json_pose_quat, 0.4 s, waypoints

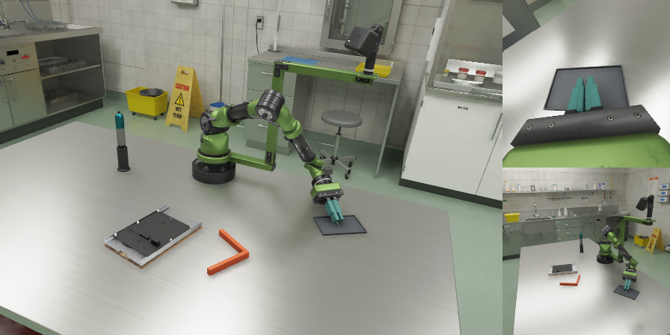R 111 508 21, 65 59 -48, 67 -74 0, 6. Camera 1200 601 703, -84 -31 -44, -38 92 7
{"arm": {"position": [0.111, 0.508, 0.021], "rotation": [0.184, -0.802, -0.307, -0.477], "gripper": 0.006}}

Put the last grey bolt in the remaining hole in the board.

{"arm": {"position": [0.111, 0.507, 0.027], "rotation": [0.183, -0.803, -0.307, -0.477], "gripper": 0.004}}
